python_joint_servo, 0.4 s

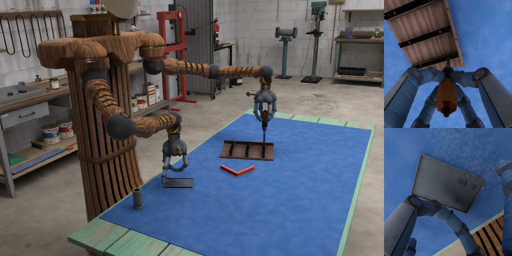R joints 39 79 -116 133 64 -79 -83, 422 -80 54, 0 0 -100, -100 -3 0, 0, tips 0 -7 161, 118 0 176, 0 8 162, -118 0 176. L joints 69 76 -82 92 77 -96 -24, 686 513 197, 2 -3 -100, -70 71 -4, 25, tips 0 21 179, 22 0 178, 0 -24 179, -21 0 178. Torso joints 318. Base. Camera 1338 -1448 866, -48 81 -33, 87 50 -3
right.servo_j([0.681, 1.374, -2.022, 2.318, 1.110, -1.386, -1.450])
right.gripper.move(0.000)
right.move_thumb(0.000, -0.007, 0.161)
right.move_index(0.118, 0.000, 0.176)
right.move_middle(0.000, 0.008, 0.162)
right.move_ring(-0.118, 0.000, 0.176)
left.servo_j([1.197, 1.332, -1.435, 1.608, 1.344, -1.676, -0.411])
left.gripper.move(0.025)
left.move_thumb(0.000, 0.021, 0.179)
left.move_index(0.022, 0.000, 0.178)
left.move_middle(0.000, -0.024, 0.179)
left.move_ring(-0.021, 0.000, 0.178)
torso.move(0.318)
base.move(0.000, 0.000, 0.000)

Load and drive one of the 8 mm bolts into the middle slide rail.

right.servo_j([0.681, 1.374, -2.022, 2.318, 1.109, -1.386, -1.449])
right.move_thumb(0.000, -0.006, 0.161)
right.move_index(0.119, 0.000, 0.176)
right.move_middle(0.000, 0.004, 0.159)
left.servo_j([1.198, 1.333, -1.434, 1.609, 1.346, -1.677, -0.411])
left.gripper.move(0.010)
left.move_thumb(0.003, -0.006, 0.162)
left.move_index(-0.009, 0.002, 0.159)
left.move_middle(-0.001, 0.014, 0.153)
left.move_ring(0.007, -0.001, 0.160)
